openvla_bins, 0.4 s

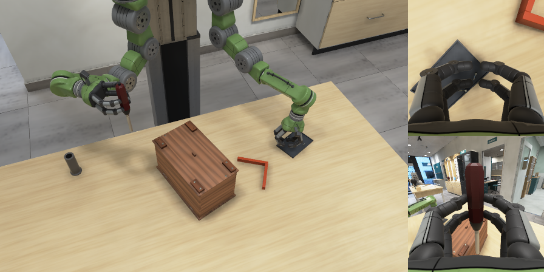R -266 -113 1135, 90 28 -33, -42 71 -57, 23, tips 18 -20 145, 18 19 145, -18 19 145, -18 -20 145. L 360 36 1547, -15 76 63, -99 -13 -8, 10, tips 18 13 131, 18 -13 130, -18 -13 131, -18 13 130. Base. Camera 1988, 0 -65 -76

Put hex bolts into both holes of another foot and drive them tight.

128 128 128 128 128 128 16 128 128 128 128 128 128 128 128 128 128 128 129 128 129 129 128 128 128 20 128 128 128 128 128 128 128 128 128 128 128 128 128 128 128
